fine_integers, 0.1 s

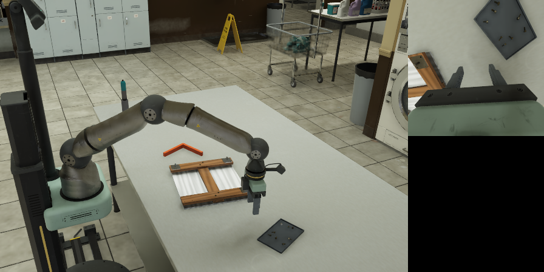R 574 -400 75, 0 0 -100, -25 -97 0, 60. Base. Camera -36 -1363 919, 36 82 -45, 92 -40 0
57365,-39987,7546,-31160,3882,-30,5964,0,0,0

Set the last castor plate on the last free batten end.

57360,-39968,7560,-31160,3881,-32,5964,86,-6063,-10
